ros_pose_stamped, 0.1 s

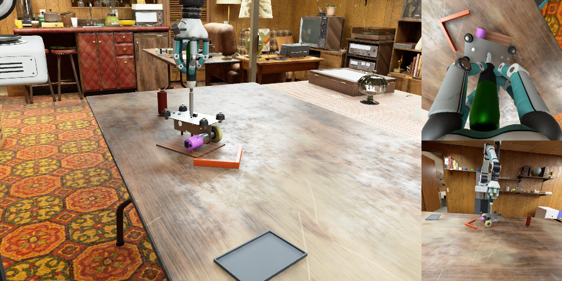R 573 116 252, -6 -2 -100, 18 98 -3, 20, tips 0 -28 147, 17 -5 146, 11 7 143, 0 13 143, -12 10 139. Base. Camera 171 -961 437, 38 86 -35, 92 -40 0
pose: {position: {x: 0.5725, y: 0.1157, z: 0.2516}, orientation: {x: -0.092, y: -0.995, z: 0.015, w: 0.027}}
gripper: {position: 0.0199}
thumb: {thumb_x: 0.0000, thumb_y: -0.0283, thumb_z: 0.1475}
index: {index_x: 0.0170, index_y: -0.0046, index_z: 0.1461}
middle: {middle_x: 0.0106, middle_y: 0.0075, middle_z: 0.1432}
ring: {ring_x: 0.0002, ring_y: 0.0125, ring_z: 0.1430}
little: {little_x: -0.0117, little_y: 0.0097, little_z: 0.1392}
base: {forward: 0.0000, left: 0.0000, turn_left: 0.000}

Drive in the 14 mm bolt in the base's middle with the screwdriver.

pose: {position: {x: 0.5724, y: 0.1156, z: 0.2509}, orientation: {x: -0.092, y: -0.995, z: 0.014, w: 0.026}}
gripper: {position: 0.0047}
thumb: {thumb_x: -0.0010, thumb_y: -0.0043, thumb_z: 0.1345}
index: {index_x: 0.0021, index_y: -0.0085, index_z: 0.1391}
middle: {middle_x: -0.0005, middle_y: -0.0005, middle_z: 0.1352}
ring: {ring_x: 0.0040, ring_y: -0.0056, ring_z: 0.1314}
little: {little_x: 0.0083, little_y: 0.0077, little_z: 0.1262}
